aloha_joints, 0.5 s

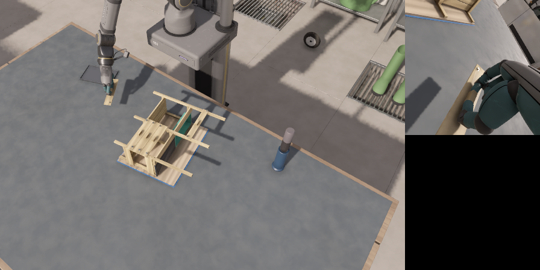R joints 17 38 -5 121 -82 -32 36, 454 -56 52, 2 0 -100, 84 54 1, 6, tips 15 27 90, 15 53 91, 5 38 53. Torso joints 571. Base. Camera 1042 854 1138, -48 -35 -81, -60 80 1
[0.294, 0.667, -0.088, 2.104, -1.439, -0.555, 0.623, 0.07, 0.015, 0.027, 0.090, 0.015, 0.053, 0.091, 0.005, 0.038, 0.053, 0.571, 0.000, 0.000, 0.000]

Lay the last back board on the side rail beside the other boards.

[0.205, 0.644, -0.023, 2.096, -1.249, -0.430, 0.637, 0.00, 0.016, 0.031, 0.088, 0.016, 0.049, 0.089, 0.005, 0.038, 0.053, 0.571, 0.000, 0.000, 0.000]
